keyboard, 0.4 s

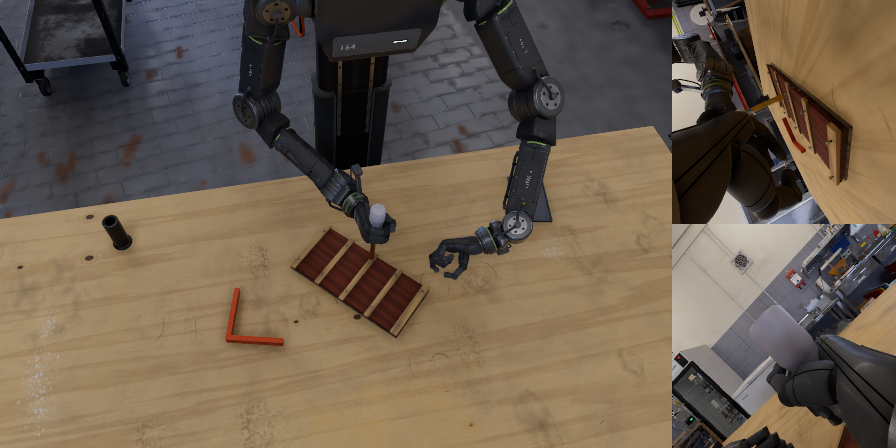R 148 1013 647, 94 -5 -33, -33 -12 -93, 0, tips 30 54 86, 17 30 59, 5 30 60, -7 25 56, -18 24 54. L 247 1108 588, -50 42 -76, 82 -6 -57, 4, tips 15 -27 90, 15 -52 92, 5 -36 62, -9 -34 56, -18 -33 50. Base. Camera 1200, 1 84 55, 100 -1 0

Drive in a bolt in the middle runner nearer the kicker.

R> a1 f3 w1 middle 0 0 -1
